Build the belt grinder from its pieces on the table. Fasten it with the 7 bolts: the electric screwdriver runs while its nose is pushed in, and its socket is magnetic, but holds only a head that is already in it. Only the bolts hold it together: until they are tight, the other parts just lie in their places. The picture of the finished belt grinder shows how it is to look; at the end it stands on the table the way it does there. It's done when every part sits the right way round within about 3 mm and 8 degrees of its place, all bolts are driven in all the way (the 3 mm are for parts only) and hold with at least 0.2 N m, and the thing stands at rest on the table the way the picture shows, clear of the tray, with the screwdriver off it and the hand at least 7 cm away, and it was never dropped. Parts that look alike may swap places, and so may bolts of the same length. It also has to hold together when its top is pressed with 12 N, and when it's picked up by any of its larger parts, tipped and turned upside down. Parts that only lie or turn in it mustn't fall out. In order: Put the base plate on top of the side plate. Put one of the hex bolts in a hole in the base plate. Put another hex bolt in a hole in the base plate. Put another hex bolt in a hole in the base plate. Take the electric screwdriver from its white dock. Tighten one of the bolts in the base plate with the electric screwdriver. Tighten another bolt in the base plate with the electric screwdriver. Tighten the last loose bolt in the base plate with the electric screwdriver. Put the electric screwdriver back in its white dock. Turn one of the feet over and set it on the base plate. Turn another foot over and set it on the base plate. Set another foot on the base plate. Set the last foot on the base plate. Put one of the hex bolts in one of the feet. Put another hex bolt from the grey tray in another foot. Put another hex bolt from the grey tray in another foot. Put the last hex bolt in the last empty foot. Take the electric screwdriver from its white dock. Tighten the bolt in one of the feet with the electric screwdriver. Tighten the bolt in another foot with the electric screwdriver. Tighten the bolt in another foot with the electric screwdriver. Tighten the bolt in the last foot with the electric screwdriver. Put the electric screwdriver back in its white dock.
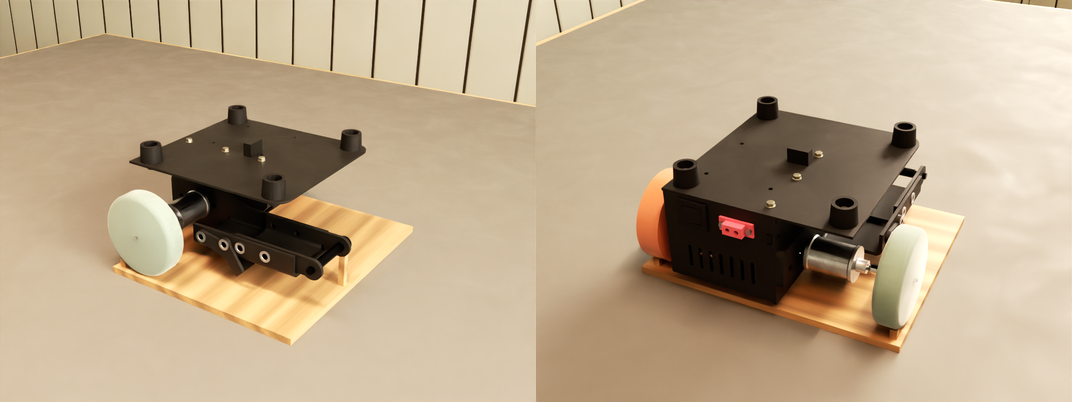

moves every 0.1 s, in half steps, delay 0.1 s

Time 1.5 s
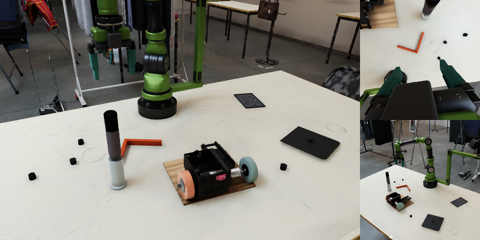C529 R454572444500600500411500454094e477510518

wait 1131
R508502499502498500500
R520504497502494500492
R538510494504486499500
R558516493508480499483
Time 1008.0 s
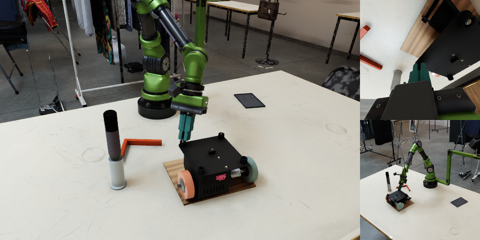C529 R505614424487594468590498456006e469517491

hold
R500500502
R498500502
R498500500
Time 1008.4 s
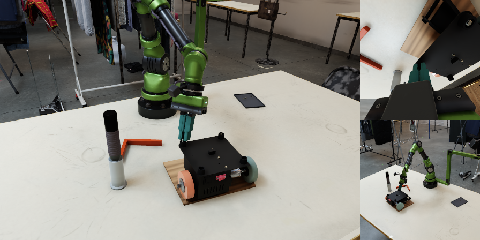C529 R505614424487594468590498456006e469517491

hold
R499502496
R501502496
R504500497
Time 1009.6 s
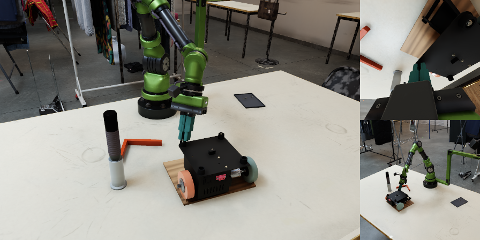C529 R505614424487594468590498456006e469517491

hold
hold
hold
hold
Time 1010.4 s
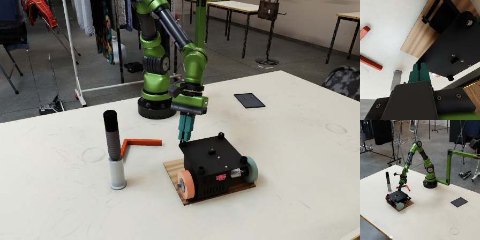C529 R505614424487594468590498456006e469517491

hold
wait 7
R500500500500500500514
R500500500500500500505
hold
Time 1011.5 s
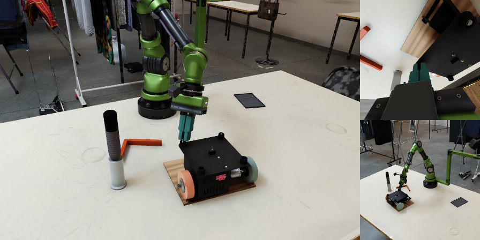C529 R505614424487594468590498456006e469517491

hold
hold
hold
hold
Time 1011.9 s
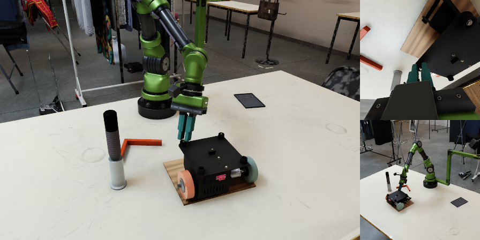C529 R505614424487594468590498456011e469517491

hold
hold
hold
hold
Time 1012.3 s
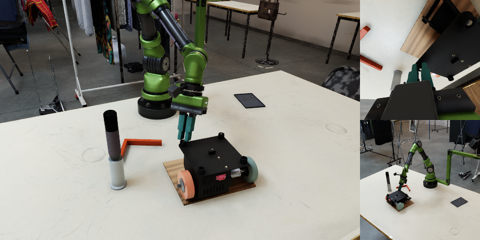C529 R505614424487594468590498456011e469517491

hold
hold
hold
hold
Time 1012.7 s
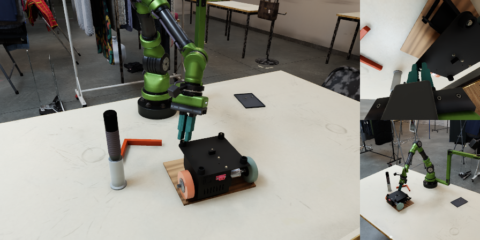C529 R505614424487594468590498456011e469517491

hold
hold
hold
hold
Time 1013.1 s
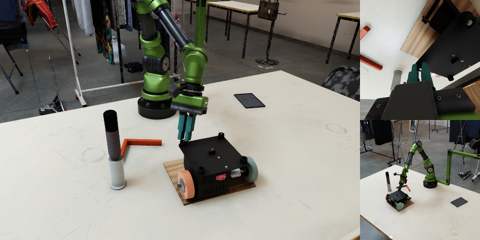C529 R505614424487594468590498456011e469517491

hold
hold
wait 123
R500498500
R500494502
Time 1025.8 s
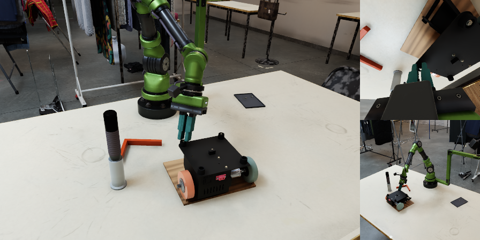C529 R505614424487594468590498456011e469517491

R500486502
R503482504
R513478506500498500500
R526480510
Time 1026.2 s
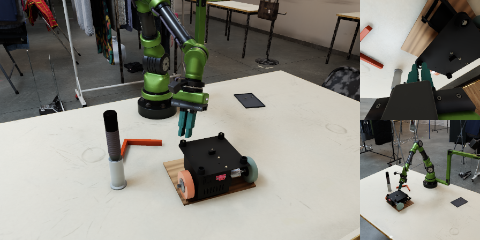C529 R505611425487594468590498456011e470516493

R545484516500496500500
R562488521500496500500
R579494529502494500500
R588498537504492497500
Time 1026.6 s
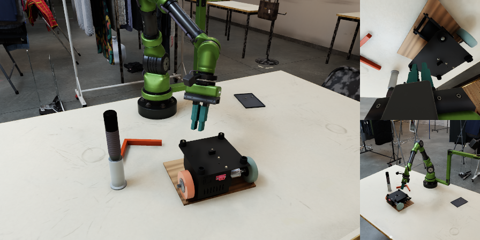C529 R514608428488594468591498459011e473515494

R589504543503494495500
R588510550503494493500
R585516556505494491500
R580522563508494489500e521510481
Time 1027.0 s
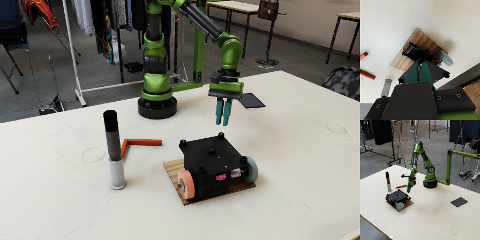C529 R536609439493595470593496464011e480517490

R575528572512496484500
R573532580513496482500
R567536585517498481500
R563536586521500479500e517516477
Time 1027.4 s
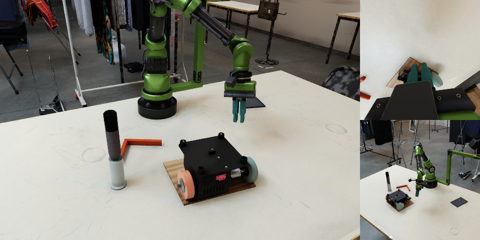C529 R551614453503597477593489466011e485519487

R556534589523502478500e510518472
R552530589523502478500e507522465
R546528590525504480500
R542526593526504482500
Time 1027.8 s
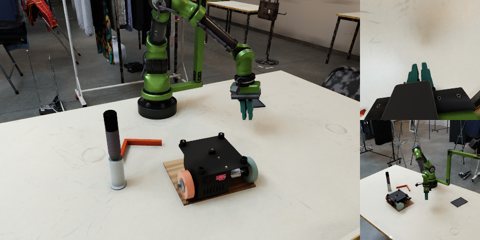C529 R565623475520598495590479462011e488523481

R540520595526504482500
R536516596528506484500e519520479
R534512596528506486500
R535508598529506488500
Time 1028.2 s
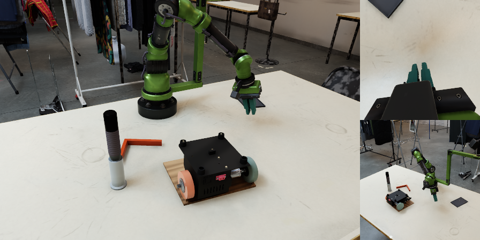C529 R574627496532594514586477454011e493526477

R531506599529506490500
R529506601529504490500
R527502603529504492500
R527498603531504491500
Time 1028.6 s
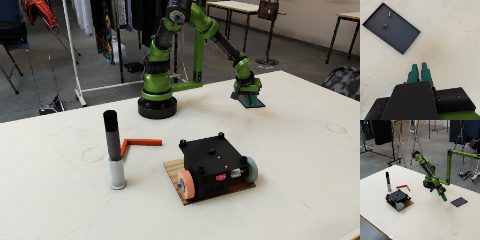C529 R581628518541586532582481446011e500530476

R527496603531504491500
R527496603531504491500
R527496601531504491500
R526494595531506491500
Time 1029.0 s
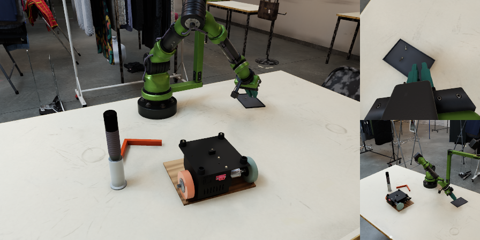C529 R587628541547573549579490440011e511535476

R522494584529506492500
R516494570525504492500
R511494549518504495500
R506496529510502497500
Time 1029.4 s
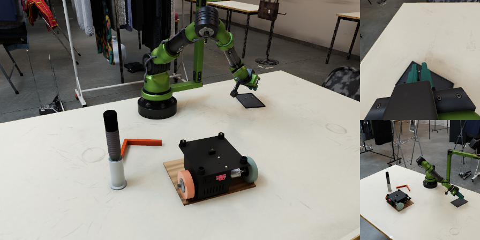C529 R591626558552559561577498436011e522541479

hold
R500500502
hold
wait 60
R500504500
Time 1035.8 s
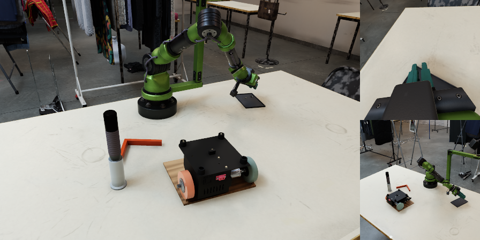C529 R592626561553557562576499435011e524542480

R500512500
R500524502500502500500
R498538502
R498542502
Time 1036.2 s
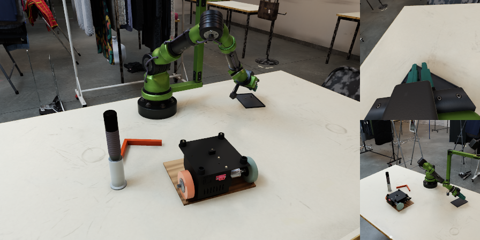C529 R592630561554557562576499435011e526543480

R500536500
R500526498
R500516498500502500500
hold
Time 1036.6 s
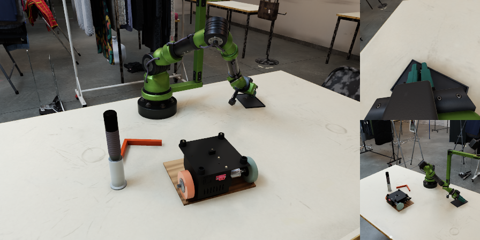C529 R591637561554557562576499434011e530548480

R500502500
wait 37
R500500500500500500489
hold
hold
hold
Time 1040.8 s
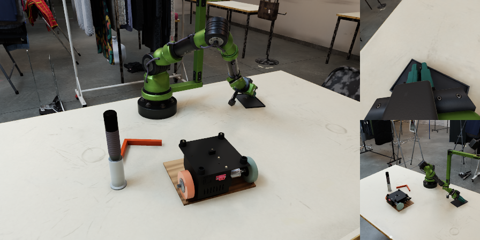C529 R591637561554557561575499434011e531548481

hold
hold
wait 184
R500496500
R500490500
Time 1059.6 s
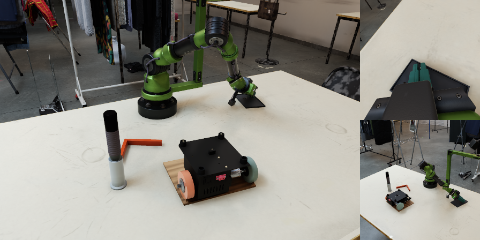C529 R591637561554557561575499434006e531548481

R498484500
R497480490496500503500
R495480477492498503500
R490486457484498502500
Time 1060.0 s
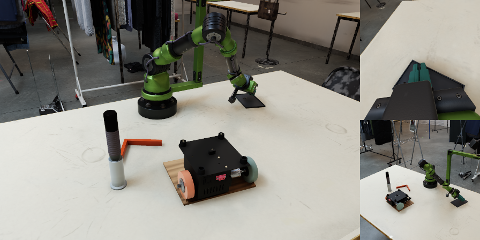C529 R591634560554558561575499434006e528545481

R486492435477498505500
R484496417471498508500
R480500406467498509500
R477500398465500509500
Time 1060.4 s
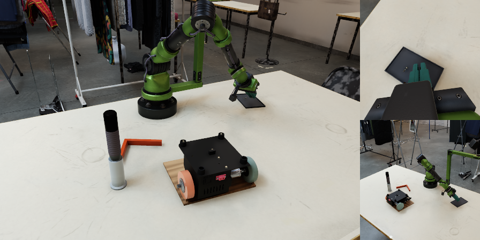C529 R588632544550571549577490436006e519536481

R475500397465500509500
R474500395465498511500
R476498392466498513500
R476494394468496513500
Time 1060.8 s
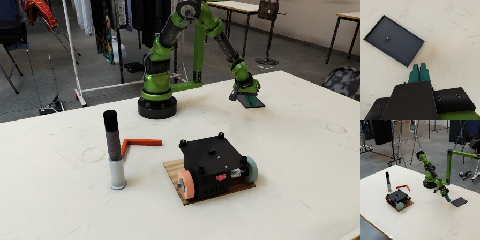C529 R582632521544585529578480441006e508528483

R475492397469496511500
R475490397471496512500
R472490395474494514500
R470490395474494514500
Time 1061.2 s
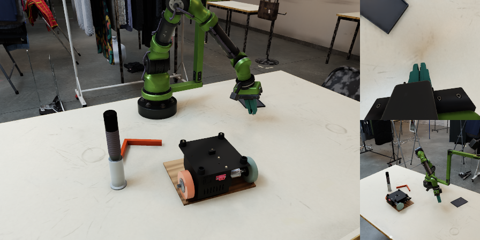C529 R576630498534593510582475449006e500524484

R471488397476494514500
R469486399478494513500
R467484402480494513500
R468484404482492513500
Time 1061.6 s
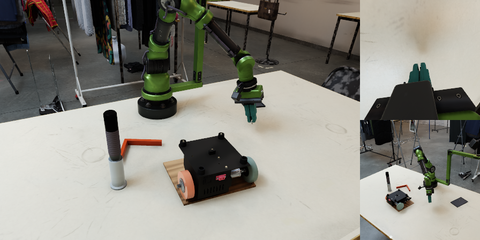C529 R569627476524597495587476457006e495523483

R468484404484492515500
R469482401486494514500
R469480401486494514500
R469476401486492514500
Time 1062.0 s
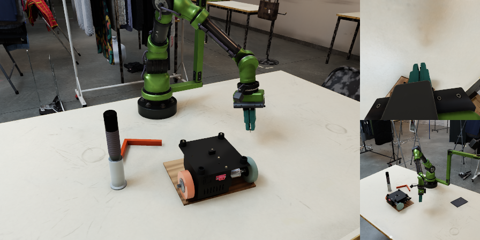C529 R563624457516598486591480464006e491524480

R471474401488492512500e486514476
R467474402488492512500
R464472404488492512500
R464472406488492514500
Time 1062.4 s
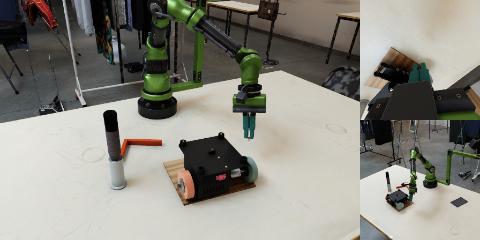C529 R555617432506597476595487472006e488527475

R464472408490492514500
R470474418490492512500
R473478429492494511500
R482486448493496509500
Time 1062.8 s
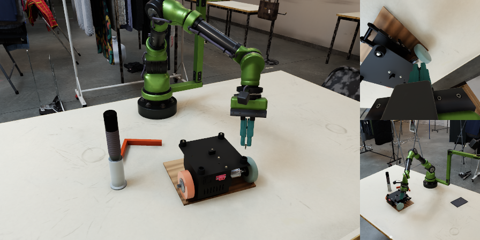C529 R547612413499595469598495479006e487530472

R489492467495498505500
R494496485
hold
hold
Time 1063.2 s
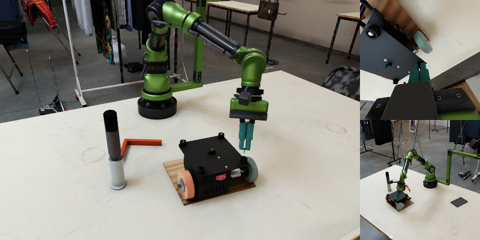C529 R545610407496594466598497480006e488532470

R500500500
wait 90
R502502498
R501502494
R499504490
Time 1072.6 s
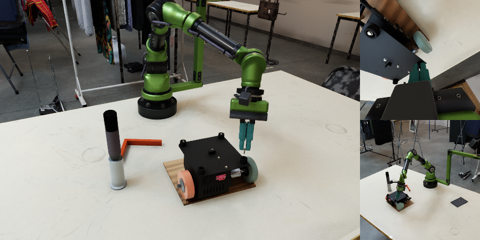C529 R545610407496594466598497480006e488532469

R496506488
R499510490
R499512496
R500510500
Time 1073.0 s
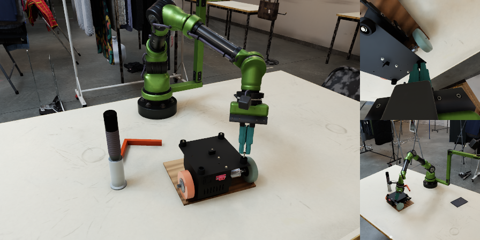C529 R545612405496594467598497480006e488533468

R500506500
R500504500
hold
hold
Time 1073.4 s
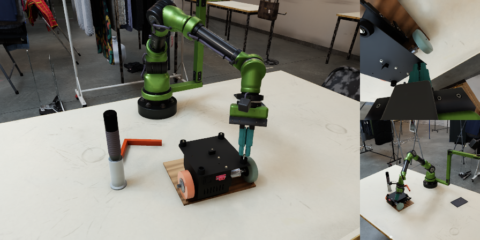C529 R545613405496594466598497480006e488534468

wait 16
R500502500
R500504500e497506494
R500506500
hold
R502502502
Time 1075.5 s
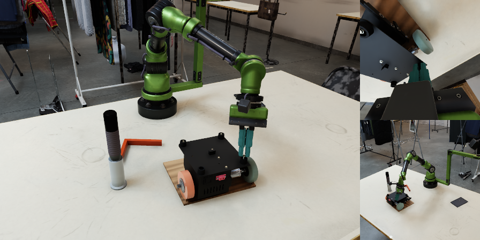C529 R545614405496594466598497480006e488534467

hold
R498500500
hold
R500500498
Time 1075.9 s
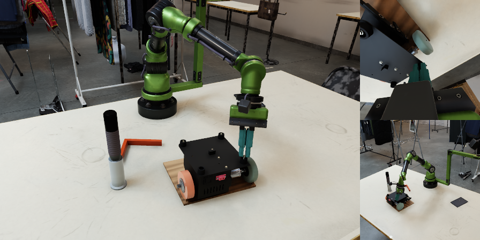C529 R545614405496594466598497480006e488534467

R501500496
hold
R502500498
R504500499
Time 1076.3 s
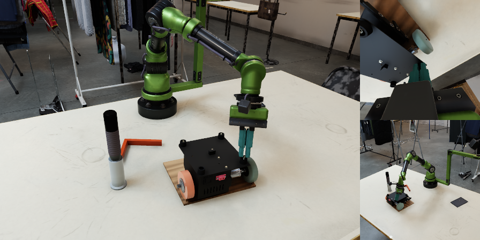C529 R545614404496594466598497480006e488535467

R504500501
hold
R498502502
hold
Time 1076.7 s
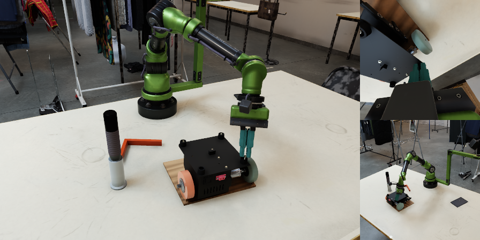C529 R545614404496594466598497480006e488535467

R498502500
R498502498
hold
hold
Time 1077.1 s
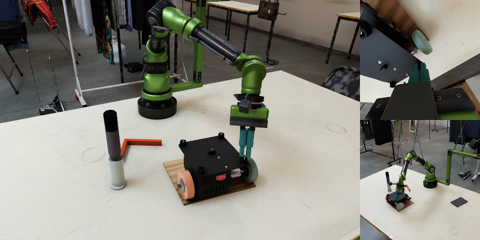C529 R545614405496594466598497480006e488535467

hold
hold
hold
hold
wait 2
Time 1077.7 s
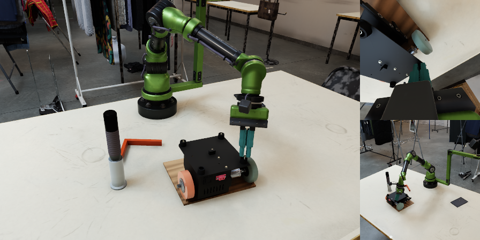C529 R545614405496594466598497480006e488535467

hold
hold
hold
hold
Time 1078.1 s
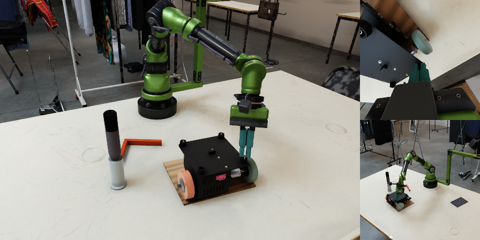C529 R545614405496594466598497480006e488535467

hold
hold
hold
hold
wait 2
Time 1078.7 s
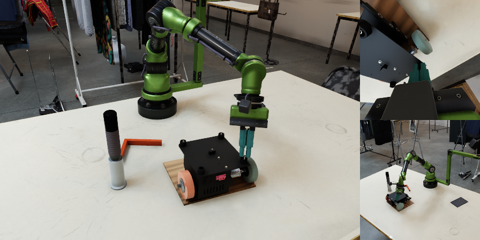C529 R545614405496594466598497480006e488535467

R498500498
R498496498
R500494498
R502496500
hold
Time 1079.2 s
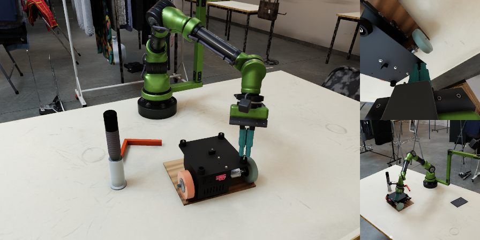C529 R545613404496594466598497480006e488535467

hold
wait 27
R498502502
R496504503
hold
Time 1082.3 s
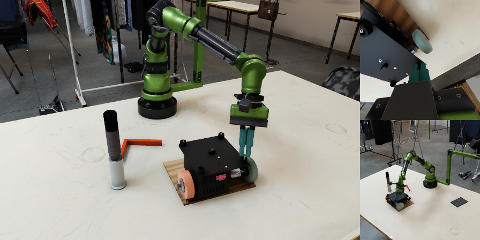C529 R545613404496594466598497480006e488534467

hold
R498500500
hold
R502500498
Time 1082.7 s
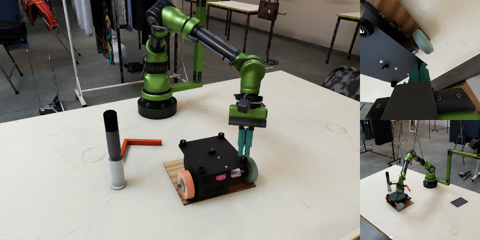C529 R544614405496594466598497480006e487534467

hold
R504500501
hold
R502500502
